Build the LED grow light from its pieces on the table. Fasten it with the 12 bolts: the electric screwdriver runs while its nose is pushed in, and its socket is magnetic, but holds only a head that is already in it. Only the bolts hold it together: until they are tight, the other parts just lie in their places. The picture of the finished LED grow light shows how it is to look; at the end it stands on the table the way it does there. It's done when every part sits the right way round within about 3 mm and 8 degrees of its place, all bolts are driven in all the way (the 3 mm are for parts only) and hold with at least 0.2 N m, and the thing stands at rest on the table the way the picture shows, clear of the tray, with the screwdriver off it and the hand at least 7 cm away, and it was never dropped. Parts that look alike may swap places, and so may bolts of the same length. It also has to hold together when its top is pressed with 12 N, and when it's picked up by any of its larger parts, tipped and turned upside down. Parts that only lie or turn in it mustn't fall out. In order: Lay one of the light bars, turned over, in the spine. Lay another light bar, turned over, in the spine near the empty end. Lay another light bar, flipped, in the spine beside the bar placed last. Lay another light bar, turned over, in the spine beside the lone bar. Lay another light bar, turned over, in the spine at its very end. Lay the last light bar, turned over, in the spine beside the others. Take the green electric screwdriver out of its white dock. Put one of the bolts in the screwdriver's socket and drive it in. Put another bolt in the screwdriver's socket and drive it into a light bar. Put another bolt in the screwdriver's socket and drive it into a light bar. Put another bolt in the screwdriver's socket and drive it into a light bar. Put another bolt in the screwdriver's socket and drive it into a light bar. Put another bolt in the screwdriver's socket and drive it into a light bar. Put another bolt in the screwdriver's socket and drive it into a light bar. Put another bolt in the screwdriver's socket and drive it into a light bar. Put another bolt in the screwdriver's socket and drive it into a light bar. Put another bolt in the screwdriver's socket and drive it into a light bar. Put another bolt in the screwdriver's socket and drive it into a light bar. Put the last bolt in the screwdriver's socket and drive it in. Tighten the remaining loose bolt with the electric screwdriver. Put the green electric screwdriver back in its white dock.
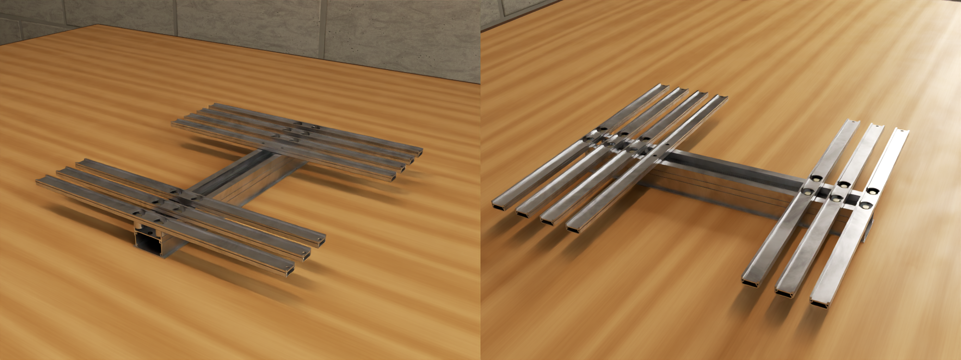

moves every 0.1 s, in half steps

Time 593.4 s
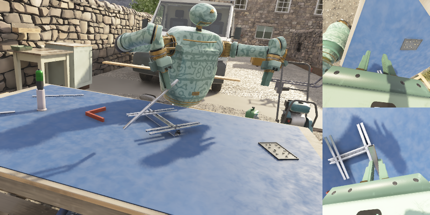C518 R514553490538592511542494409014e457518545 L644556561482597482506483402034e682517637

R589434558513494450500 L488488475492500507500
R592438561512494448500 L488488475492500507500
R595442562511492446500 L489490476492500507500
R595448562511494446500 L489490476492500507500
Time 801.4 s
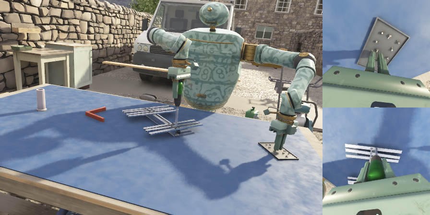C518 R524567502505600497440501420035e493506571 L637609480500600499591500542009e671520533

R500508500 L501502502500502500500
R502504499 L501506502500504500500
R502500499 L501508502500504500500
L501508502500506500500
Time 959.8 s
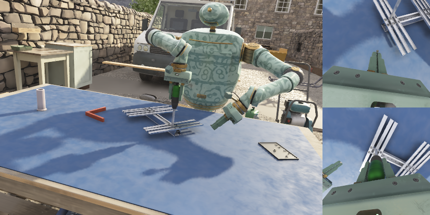C518 R522571507501600499405501532035e491508572 L567596495434575506505497600002e660539531

L382498528499502537500
L392500525498500533500
L404502524498500529500
L424506519499500520500
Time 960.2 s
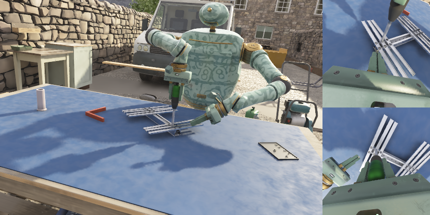C518 R522571507501600499405501532035e491508572 L543596501418557507507498600002e648551531

L440514512500500511500
L456518508
L468516506
L480512503
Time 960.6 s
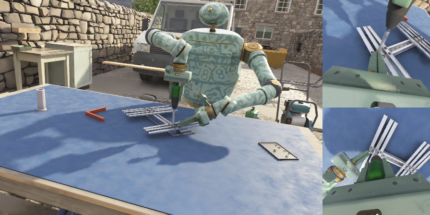C518 R522571507501600499405501532035e491508572 L531599504414551508508499600002e639555532

L490508502
L496506501
L500506500
L500508500
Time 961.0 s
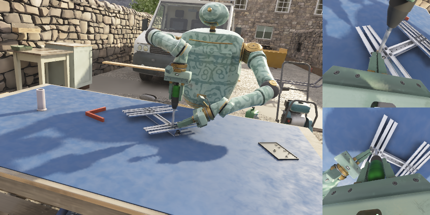C518 R522571507501600499405501532035e491508572 L529601504414551507508499600002e638556533

L500508500
hold
hold
R500506500500500500500
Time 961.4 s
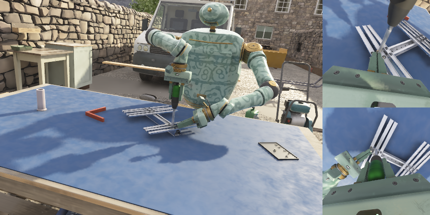C518 R522571507501600499405501532035e491508572 L529601504414551507508499600002e637557533

hold
hold
hold
hold
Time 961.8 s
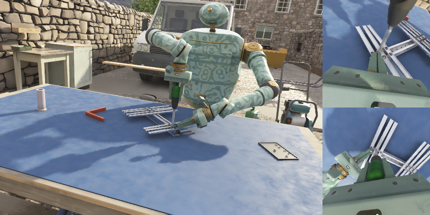C518 R522571507501600499405501532035e491508572 L529601504414551507508499600002e637557533

hold
hold
hold
hold
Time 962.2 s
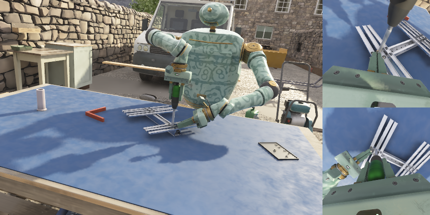C518 R522571507501600499405501532035e491508572 L529601504414551507508499600002e637557533

hold
hold
hold
hold
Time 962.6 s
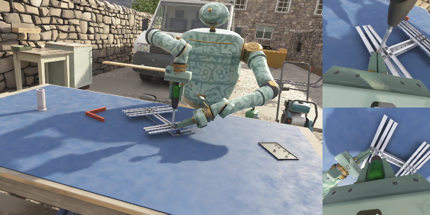C518 R522571507501600499405501532035e491508572 L529601504414551507508499600002e637557533

hold
hold
hold
hold
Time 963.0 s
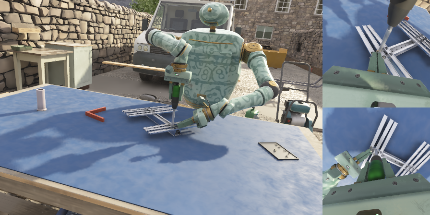C518 R522571507501600499405501532035e491508572 L529601504414551507508499600002e637557533

hold
R500502500
R498498501
R498494501
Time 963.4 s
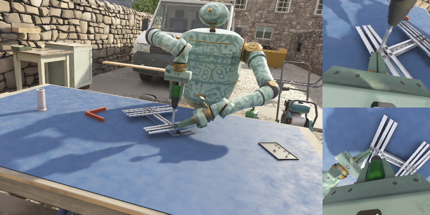C518 R522571507501600499405501532035e491507572 L529601504414551507508499600002e637557533

R500492500
R500490500
R500486500
R500482500
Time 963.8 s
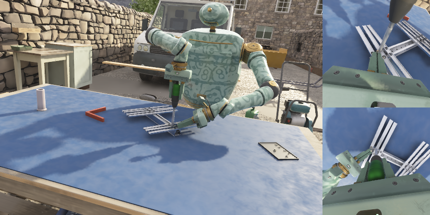C518 R522569507501600499405501532035e491506572 L529601504414551507508499600002e637557533

R501480502
R508484505500504500500
R515490511500506500500 L500502500
R523496515500508500500 L500496500
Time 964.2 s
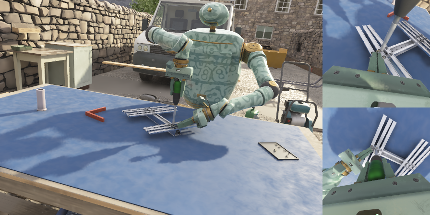C518 R524566508501600499406501534035e491505572 L529601504414551507508499600002e637557533

R524498517500510500500 L500490500
R520502512500508500500 L504486500
R511506506 L510486498
R506508504 L518488495
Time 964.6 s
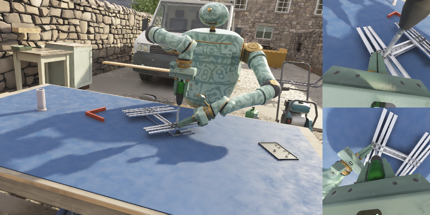C518 R528567511501600499408501539035e491505572 L530599504414551507508499600002e639555532

R501504502 L522490491
L518486486
R501498502500502500500 L508484486
L498488490
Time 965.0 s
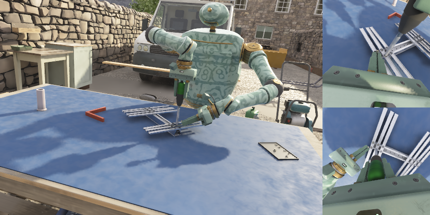C518 R528568511501600499408501540035e491505572 L534597501414551507508499600002e641554532

L494492496
hold
hold
hold
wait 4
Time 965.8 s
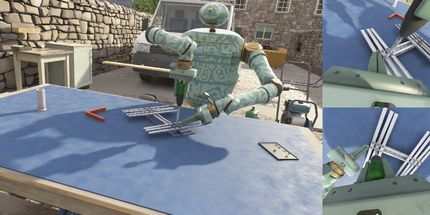C518 R528568511501600499408501540035e491505572 L533596500414551507508499600002e640553531

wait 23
R501498502
R501502502 L499500503
R500504500 L497502503
R498502501 L491504505
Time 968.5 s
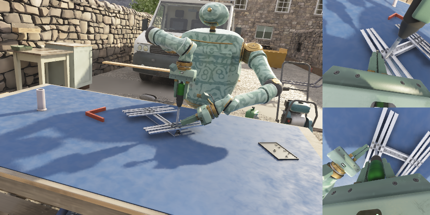C518 R528569510501600499408501540035e491506572 L532596500414551507508499600002e640553532

R498500501 L488508507
R499500503 L484512508
R501500504 L482514509
L482512509
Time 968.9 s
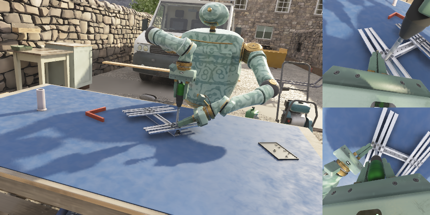C518 R528569511501600499408501540035e491506572 L529599502414551507508499600002e637555532

R503502501 L488510507
R503504501 L491506505
R501508502
R501512502 L498504501
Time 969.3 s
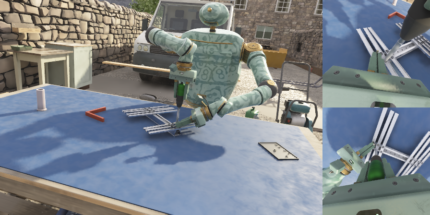C518 R528570511501600499408501540035e491506572 L527600503414551507508499600002e635556533

R500512500 L500508500
R500510500 L501508502
L502506499
R498506501
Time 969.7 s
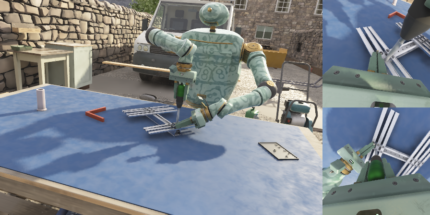C518 R528571511501600499408501540035e491507572 L527601503414551507508499600002e635557533

hold
hold
hold
hold
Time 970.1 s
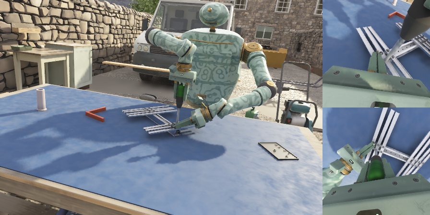C518 R528571511501600499408502540035e491507572 L527601503414551507508499600002e635557533

hold
hold
hold
hold
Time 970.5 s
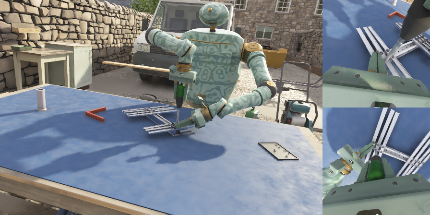C518 R528571511501600499408502540035e491507572 L527601503414551507508499600002e635557533

R500506500
hold
hold
R500506500500500500500
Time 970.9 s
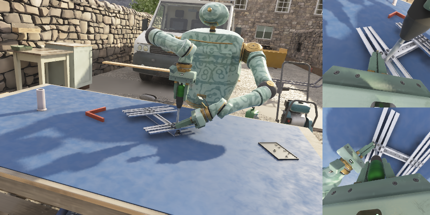C518 R528571511501600499408501539035e491507572 L527601503414551507508499600002e635557533

hold
hold
hold
hold
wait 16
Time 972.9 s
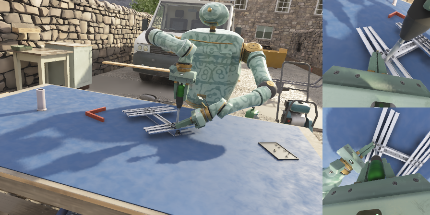C518 R528571511501600499408501540035e491507572 L527601503414551507508499600002e635557533

hold
hold
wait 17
R498504501
R500500500
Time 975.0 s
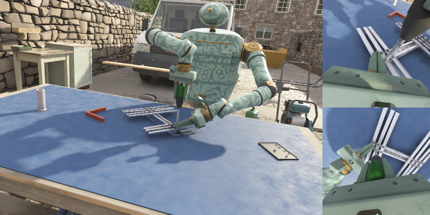C518 R528571511501600499408501540035e491507572 L527601503414551507508499600002e635557533

R500496500
R500494500
R498490501
R498484501
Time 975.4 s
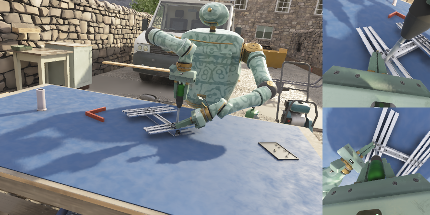C518 R528570511501600499408502540035e491507572 L527601503414551507508499600002e635557533

R500468500
R502452499
R500444500 L500504500
R498446501499500498500 L501500502
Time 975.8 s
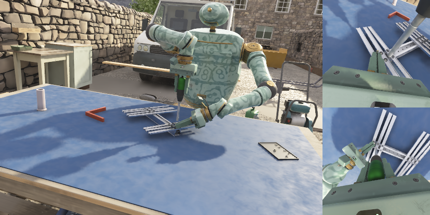C518 R528561511501600499408501539035e491501573 L527601503414551507508499600002e635557533

R487458499497506493500 L501494502
R471478496491516482500 L501486502
R455496496485524473500 L500482500
R445506496484528465500 L500488500
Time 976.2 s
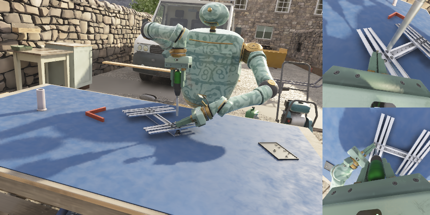C518 R524556510510599494412512546035e482502577 L527600503414551507508499600002e635555532

R452510497487524466500 L501494502
R469516497491516478500 L501496502
R487516501496508489500
R500512500
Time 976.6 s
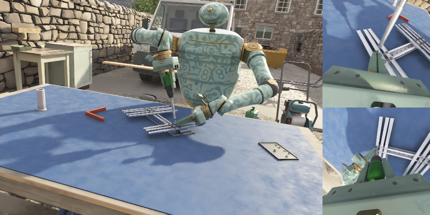C518 R515560509528594483425533557035e471509584 L527598503414551507508499600002e636555532

hold
R501500502 L501498502
hold
hold
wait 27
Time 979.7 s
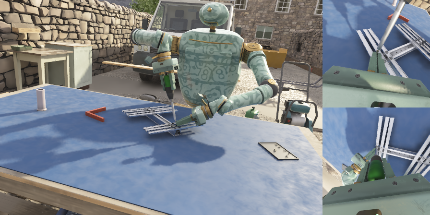C518 R515561509528594483425533557035e470510584 L527598503414551507508499600002e636555532

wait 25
R503500501500502500500
R507504502
R505504502500502500500
hold
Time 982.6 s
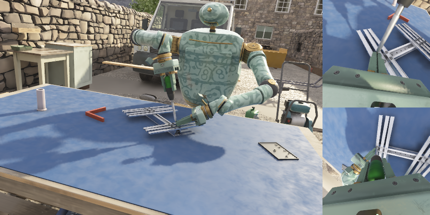C518 R516562509528594483426533558035e471510583 L527598503414551507508499600002e636555532

R501498502
R502498499
hold
R499498498
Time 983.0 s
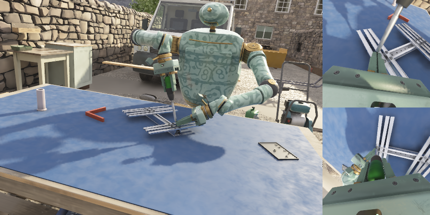C518 R516562509528594483426533558035e471510583 L527598503414551507508499600002e636555532

R498498494504498500500
R498498490509498501500
R501498487511498500500
R501498487511496500500
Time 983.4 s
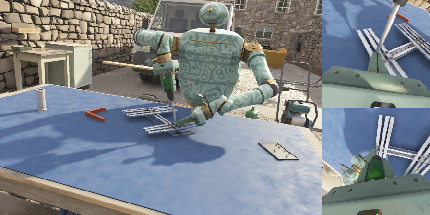C518 R515562506529595489425530559035e475510580 L527599503415552507508499600002e636555532

R501498487511496500500 L500496500499500503500
R499500487510498498500
R500500494
hold
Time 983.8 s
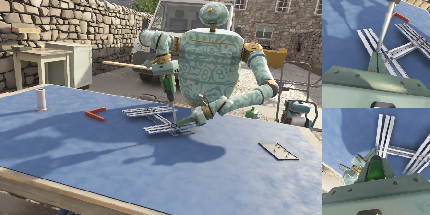C518 R515562504530595496424526560035e482510576 L527599503414551507508499600002e636555532

hold
hold
hold
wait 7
R503500501500498500500
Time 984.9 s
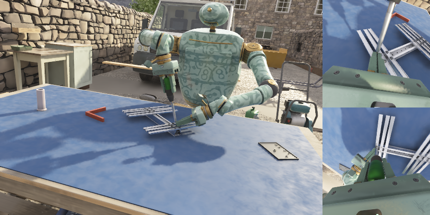C518 R515562504530595496424526559035e482510576 L527599503414551507508499600002e636555532

hold
R503500501500500500500 L501496502
hold
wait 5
R501500502498492501500
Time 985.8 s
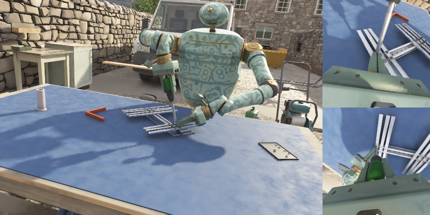C518 R515562504530595496424526559035e483510575 L527599503414551507508499600002e636555532

R501500502494480500500
R501498502490470502500
R501498502488466502500
R500498500487464501500
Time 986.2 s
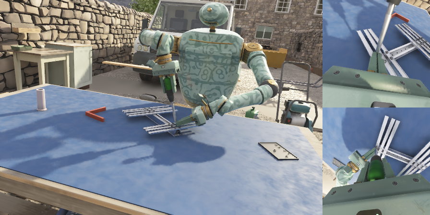C518 R515562504529596496415528545035e482510575 L527598503414551507508499600002e636555532

R500498500489462500500
R500498500488462502500
R503498501488464502500
R501498502487464501500
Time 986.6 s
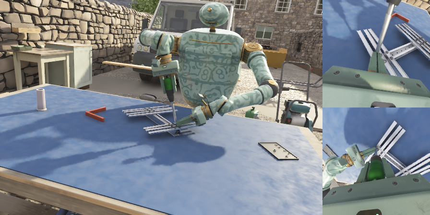C518 R515562504529596497405530513035e483510575 L527598503414551507508499600001e636555532

R500498500487462501500
R500498500487464501500
R500498500488464502500
R500498500488464502500
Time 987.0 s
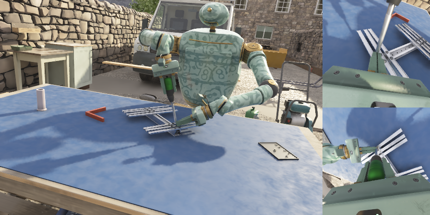C518 R515562504530595497406529484035e482510575 L527598503414551507507499600001e636555532

R500498500489464500500
R500498500492476501500
R501498502496494501500
R501498502500504500500
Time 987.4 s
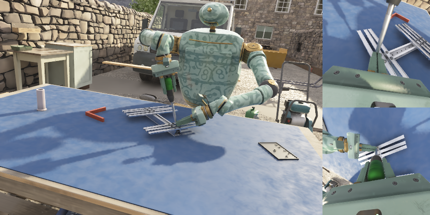C518 R515562503529596498410527466035e483509575 L527599503414551507507499600002e636555532

hold
hold
hold
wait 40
L501498502500500500515
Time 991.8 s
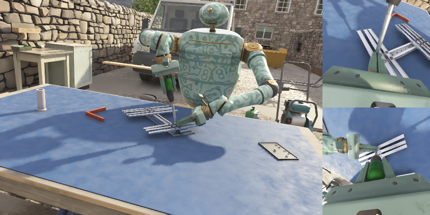C518 R515562503530595498409527468035e483510575 L527599503414551507508499600002e636555532

L501498502500500500508
hold
L501500502
hold
hold
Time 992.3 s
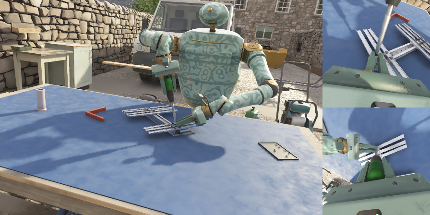C518 R515563503530595497409527468035e483510575 L527599503414551507508499600009e636555532

hold
R499494503 L504496500500500500505
R499490503 L511492500
R499484503 L522488500500500500497
R498480505 L533484498499500498500
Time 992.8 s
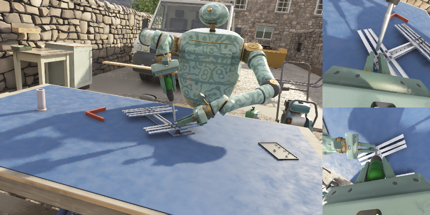C518 R515561504530595497409527468035e482509576 L529597503414551507508499600011e638554532

R504482516498500507500 L548486492493504494500
R516488530499500515500 L560492488489508489500
R526494546498500522500 L578498480482512481500
R532496556499500526500 L597502473477516474500
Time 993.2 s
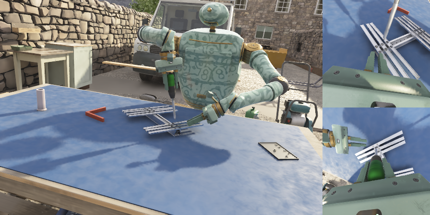C518 R517559509520598496407517468035e479505578 L542596500419558507513506599011e648549531

R531502552499500524500 L606504470477518473500
R524512540500500517500 L610504468476520471500e549448498
R514524525501500508500 L612504467476522471500
R504530511501500504500 L613504465478524470500
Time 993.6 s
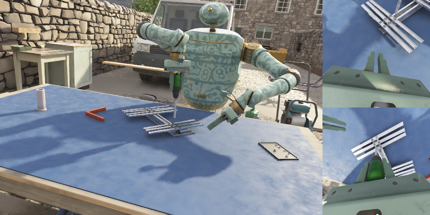C518 R522561517507600495405505468035e479501579 L562597494432573505526518595011e658539530

R499526503 L614506467480526469500
R500512500 L612506467480526469500
R501504502 L614504469481526469500
L614502469483526468500
